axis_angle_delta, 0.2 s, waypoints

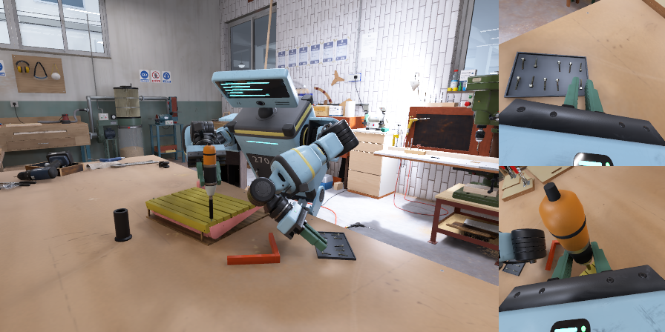R 700 179 944, 50 65 -57, 79 -61 0, 35. L 583 461 791, -25 76 -61, 95 32 0, 13. Base. Camera 1240 719 1153, -78 -59 -22, -60 80 0

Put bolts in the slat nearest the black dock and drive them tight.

right position: 0.1 -0.2 0.0; rotation: -0.38 0.92 -0.07 0.3; gripper: 0.0
left position: 0.0 0.0 0.0
base: 0.0 0.0 0.0
